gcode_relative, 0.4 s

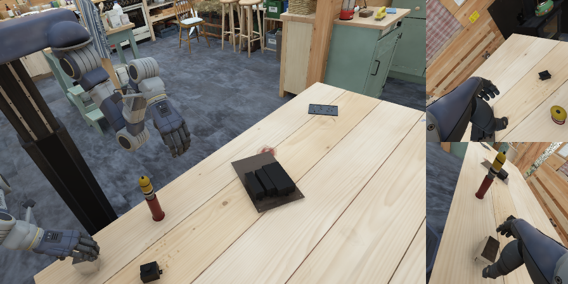R 376 -95 854, -1 0 -100, 51 86 0, 87, tips 15 -4 124, 21 98 126, 4 98 126, -13 99 122, -28 99 105. L 444 269 1083, 0 0 -100, -98 18 0, 54, tips 15 -12 124, 21 -81 125, 4 -81 126, -13 -82 122, -27 -84 109. Base. Camera 1008 8 1562, -63 47 -62, 67 74 -12

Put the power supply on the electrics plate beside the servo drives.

T1 G91 G1 X1.5 Y-0.9 Z-39.1 A-0.5 B0.3 C0.0 S87.6
T2 G91 G1 X0.0 Y0.0 Z0.0 A0.0 B0.0 C0.0 S54.0
